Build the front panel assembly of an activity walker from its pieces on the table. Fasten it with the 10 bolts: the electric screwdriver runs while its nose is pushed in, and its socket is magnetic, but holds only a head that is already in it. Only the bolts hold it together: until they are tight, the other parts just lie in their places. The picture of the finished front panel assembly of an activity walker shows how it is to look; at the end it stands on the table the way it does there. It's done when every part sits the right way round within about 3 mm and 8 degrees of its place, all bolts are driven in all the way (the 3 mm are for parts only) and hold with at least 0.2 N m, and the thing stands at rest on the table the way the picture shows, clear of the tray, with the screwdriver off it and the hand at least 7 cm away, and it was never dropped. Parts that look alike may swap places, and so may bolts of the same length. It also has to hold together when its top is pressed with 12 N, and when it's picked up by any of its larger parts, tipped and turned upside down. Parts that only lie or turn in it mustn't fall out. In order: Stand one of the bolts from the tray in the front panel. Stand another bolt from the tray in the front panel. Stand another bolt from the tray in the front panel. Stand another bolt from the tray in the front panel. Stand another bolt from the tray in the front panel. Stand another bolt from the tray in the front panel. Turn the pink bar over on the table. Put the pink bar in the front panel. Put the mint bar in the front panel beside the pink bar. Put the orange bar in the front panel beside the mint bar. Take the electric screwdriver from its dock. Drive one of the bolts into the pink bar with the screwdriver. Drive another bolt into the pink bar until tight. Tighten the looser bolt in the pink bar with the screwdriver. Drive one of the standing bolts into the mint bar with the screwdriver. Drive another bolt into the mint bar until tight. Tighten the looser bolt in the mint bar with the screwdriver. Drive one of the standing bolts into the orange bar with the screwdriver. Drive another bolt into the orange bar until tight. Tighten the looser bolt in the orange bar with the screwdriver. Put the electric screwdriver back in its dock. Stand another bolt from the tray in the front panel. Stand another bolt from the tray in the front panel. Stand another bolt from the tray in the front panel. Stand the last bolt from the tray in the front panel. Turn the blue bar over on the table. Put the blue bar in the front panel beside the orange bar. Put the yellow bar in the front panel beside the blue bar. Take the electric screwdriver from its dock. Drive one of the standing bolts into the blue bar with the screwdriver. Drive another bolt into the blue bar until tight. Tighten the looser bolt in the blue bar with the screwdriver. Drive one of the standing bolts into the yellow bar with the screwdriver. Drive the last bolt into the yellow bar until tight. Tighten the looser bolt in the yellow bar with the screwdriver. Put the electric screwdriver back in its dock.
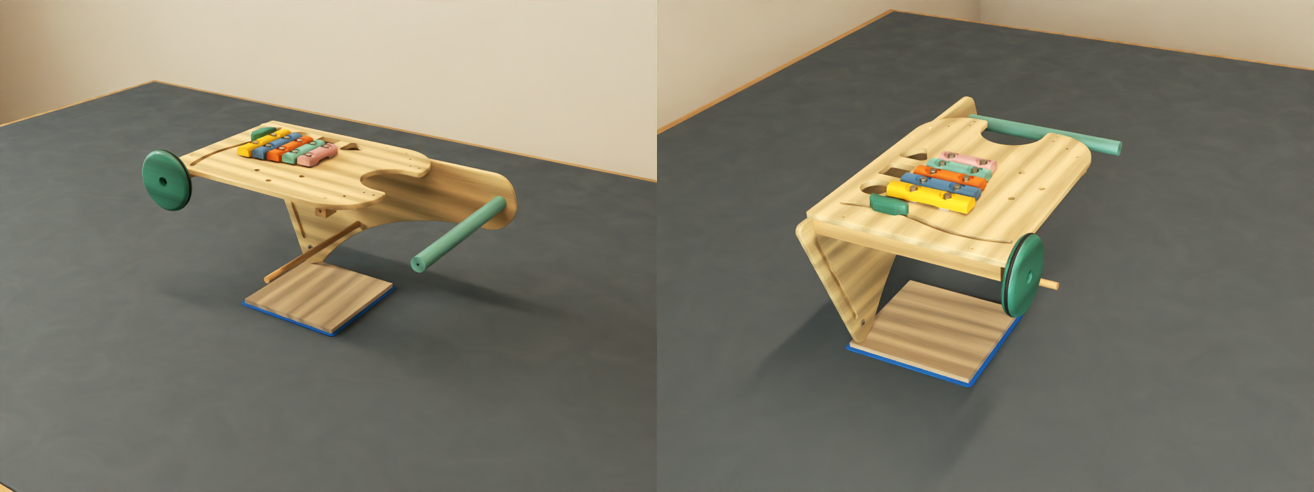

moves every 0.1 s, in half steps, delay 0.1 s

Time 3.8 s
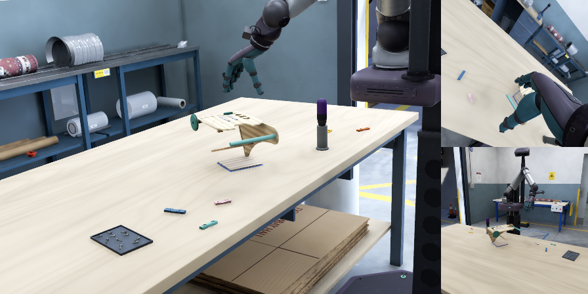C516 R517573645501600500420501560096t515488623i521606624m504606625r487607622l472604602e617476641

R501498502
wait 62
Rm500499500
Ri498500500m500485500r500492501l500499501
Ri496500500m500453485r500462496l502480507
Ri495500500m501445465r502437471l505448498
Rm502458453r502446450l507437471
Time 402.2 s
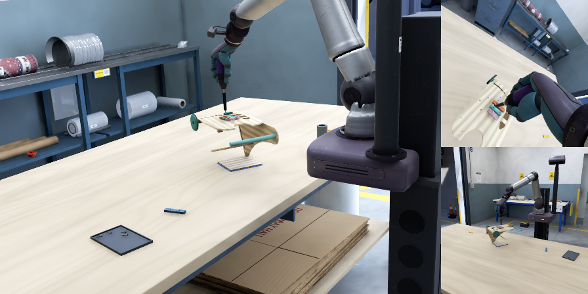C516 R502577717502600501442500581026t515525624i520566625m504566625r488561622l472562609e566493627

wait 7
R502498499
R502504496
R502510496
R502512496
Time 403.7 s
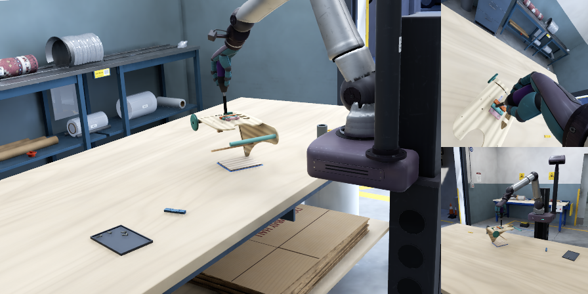C516 R503580717502600501442500581026t515525624i520566625m504566625r488561622l472562609e565493627

R500500500
R501500497
R504498495
hold
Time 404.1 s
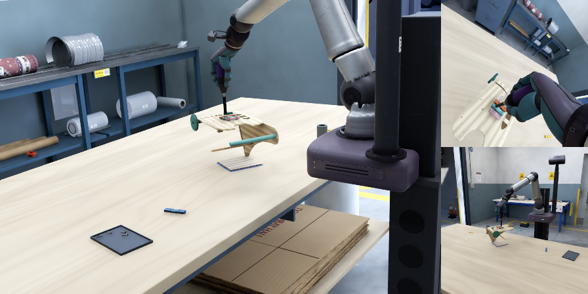C516 R502580717502600501442500581026t515525624i520566625m504566625r488561622l472562609e565493628

R506498498
hold
R501500502
hold
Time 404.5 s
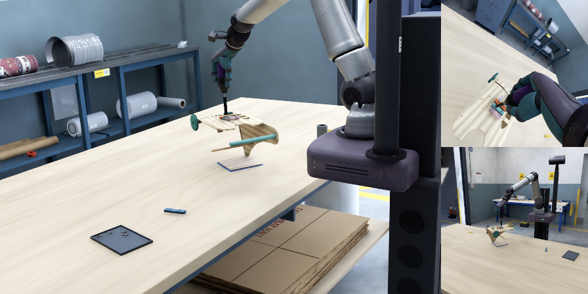C516 R503580717502600501442500581026t515525624i520566625m504566625r488561622l472562609e566493627

R499500498
hold
R504496495
R506496498
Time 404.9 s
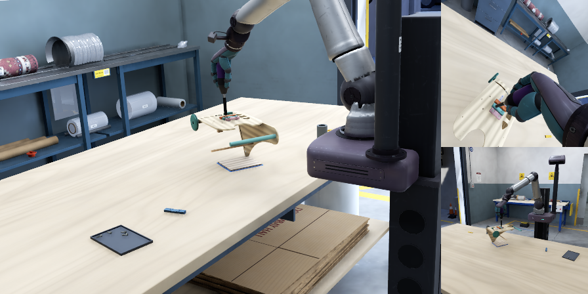C516 R502581717502600501442500581026t515525624i520566625m504566625r488561622l472562609e565493628

hold
R503498501
R500498500
hold
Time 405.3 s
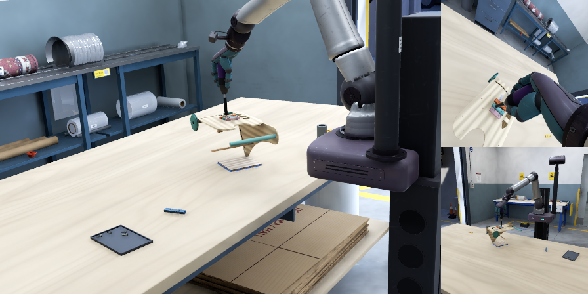C516 R503581717502600501442500581026t515525624i520566625m504566625r488561622l472562609e565493628

hold
R502496499
hold
hold
hold
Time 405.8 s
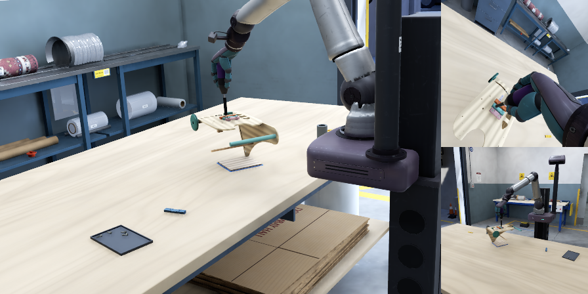C516 R503581717502600501442500581026t515525624i520566625m504566625r488561622l472562609e565493628

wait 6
R503498501
R503500501
R504502502
R503502501
R501502502
hold
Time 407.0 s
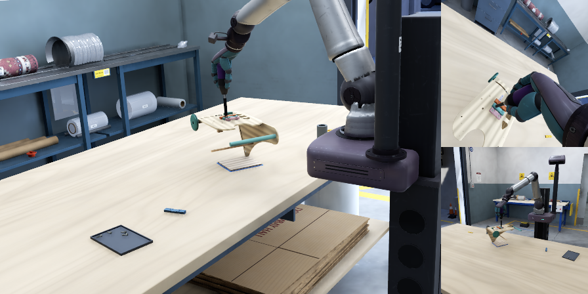C516 R503582717502600501442500581026t515525624i520566625m504566625r488561622l472562609e565493628

R500500500
hold
R502500496
R503500498
R504500499
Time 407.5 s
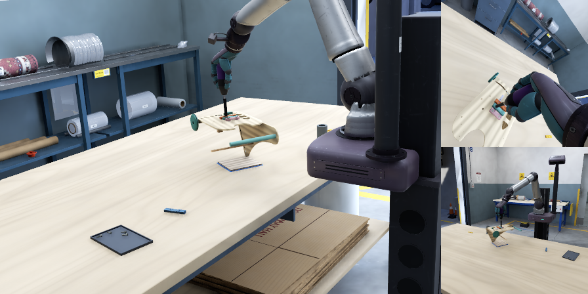C516 R503582717502600501442500581026t515525624i520566625m504566625r488561622l472562609e565494628

hold
R501500502
R500500500
hold
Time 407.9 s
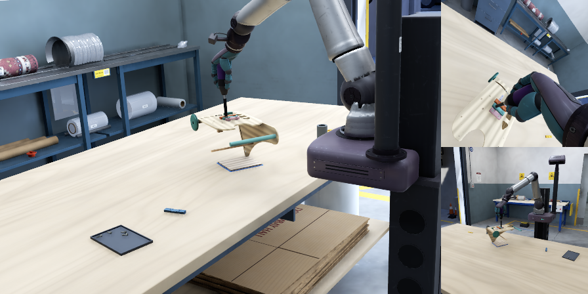C516 R503582717502600501442500581026t515525624i520566625m504566625r488561622l472562609e565494628

hold
R503500498
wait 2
R502500499
hold
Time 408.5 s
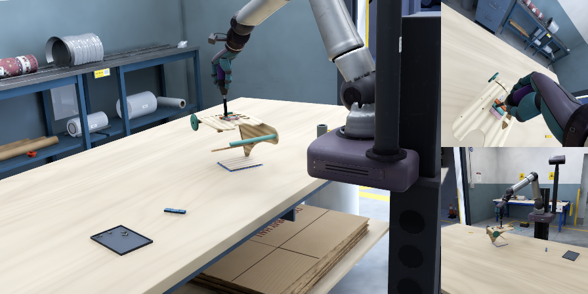C516 R503582717502600501442500581026t515525624i520566625m504566625r488561622l472562609e565494628

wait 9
R500498500
hold
R498498501m501489495
hold
R500498500501500502500
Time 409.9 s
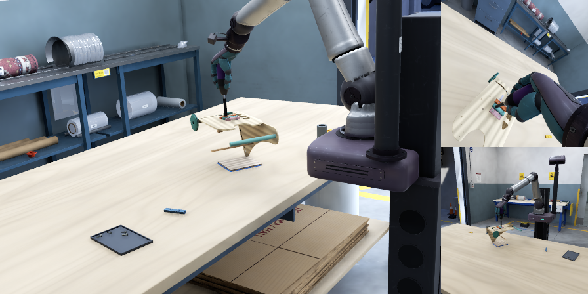C516 R502582717502600501442500581026t515525624i520566625m504566625r488561622l472562609e565494628

hold
R504498499
hold
R504498499
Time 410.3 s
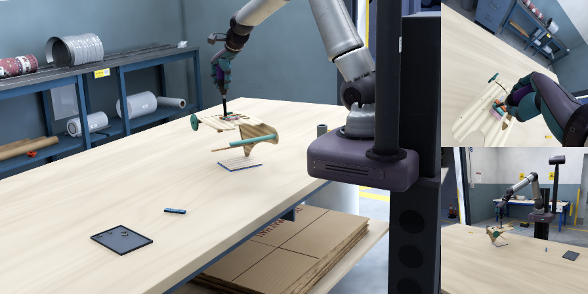C516 R502582717502600501442500581026t515525624i520566625m504566625r488561622l472562609e565494628

hold
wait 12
R503500498
R504500495
hold
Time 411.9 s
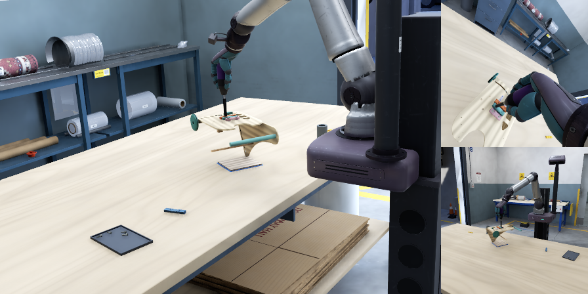C516 R503582717501600502442499581026t515525624i520566625m504566625r488561622l472562609e565493628

hold
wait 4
R500500500
hold
Rm501489496
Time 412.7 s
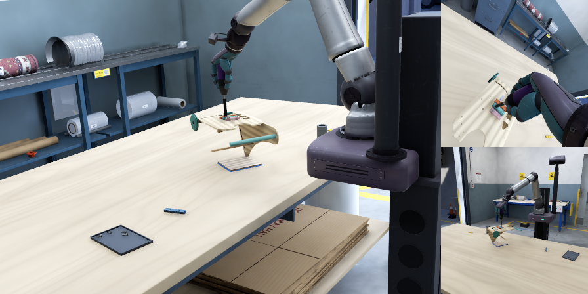C516 R503582717501600502442499581026t515525624i520566625m504566625r488561622l472562609e565493628

hold
hold
Rt505534487
hold
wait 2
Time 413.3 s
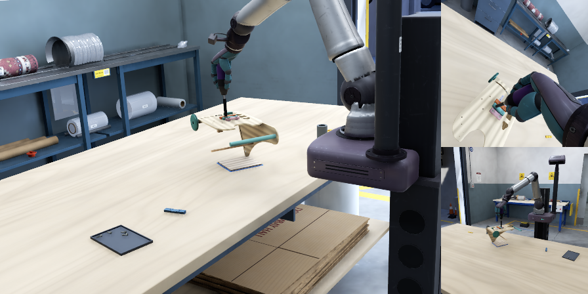C516 R502582717501600502442499581026t515525624i520566625m504566625r488561622l472562609e565493628

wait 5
R502498499
hold
R503498498t504534487
hold
hold
R503498498
hold
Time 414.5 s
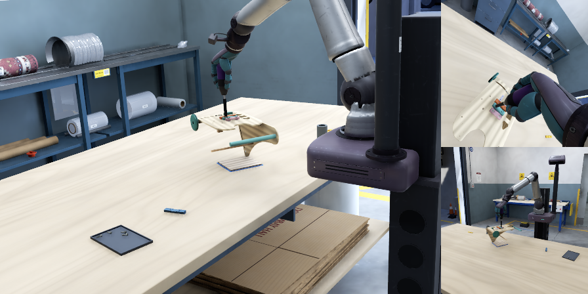C516 R503582717501600502442499581026t515525624i520566625m504566625r488561622l472562609e565493628

R502498499
R501498502
hold
hold
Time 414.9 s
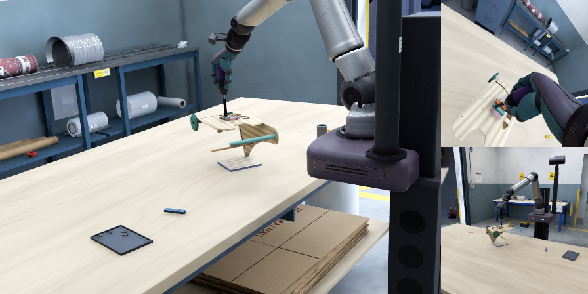C516 R503582717501600502442499581026t515525624i520566625m504566625r488561622l472562609e565493628

hold
Rt503535487
hold
hold
hold
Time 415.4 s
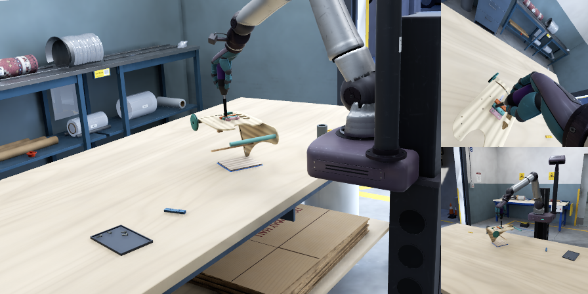C516 R503582717501600501442500581026t515525624i520566625m504566625r488561622l472562609e565493628

hold
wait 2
Ri500480493
hold
hold
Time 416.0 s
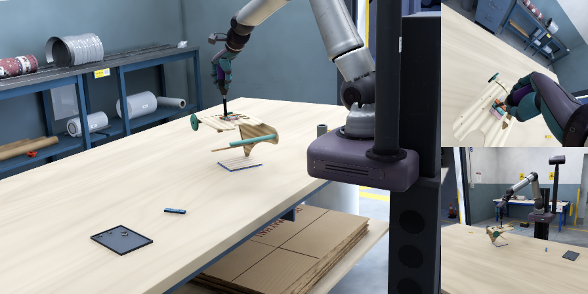C516 R503582717501600502442500581026t515525624i521566625m504566625r488561622l472562609e565493628

hold
R503500501
R502500503
hold
R504498502
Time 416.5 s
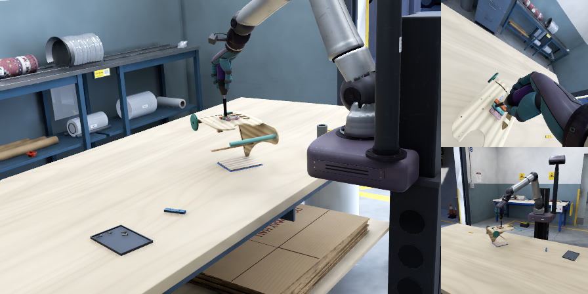C516 R503582718501600502442500581026t515525624i522566625m504566625r488561622l472562609e565494628

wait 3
R502500499
hold
R501498497t505534486
hold
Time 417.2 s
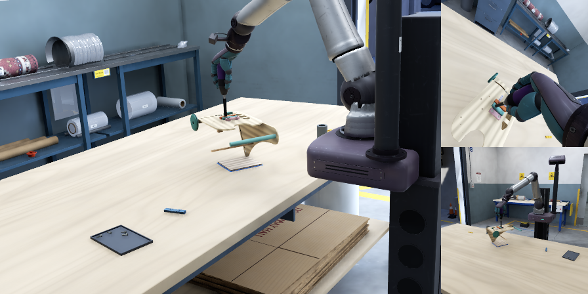C516 R503582718501600502442499581026t515525624i522566625m504566625r488561622l472562609e565494629

hold
hold
hold
hold
